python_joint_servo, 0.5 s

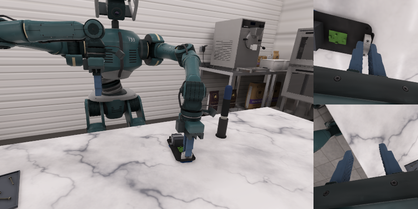R joints 99 43 -88 118 -80 94 -4, 379 -141 212, 0 0 -100, 98 -18 0, 48. L joints 89 5 -121 40 -65 70 107, 616 110 40, 0 -1 -100, 97 -23 1, 11. Torso joints 341. Base. Camera 1051 -213 373, -86 40 -31, 41 91 4
right.servo_j([1.731, 0.754, -1.533, 2.067, -1.398, 1.646, -0.066])
right.gripper.move(0.048)
left.servo_j([1.562, 0.089, -2.119, 0.694, -1.133, 1.214, 1.870])
left.gripper.move(0.011)
torso.move(0.341)
base.move(0.000, 0.000, 0.000)

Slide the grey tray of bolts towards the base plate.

left.servo_j([1.569, 0.094, -2.119, 0.705, -1.133, 1.216, 1.875])
left.gripper.move(0.026)
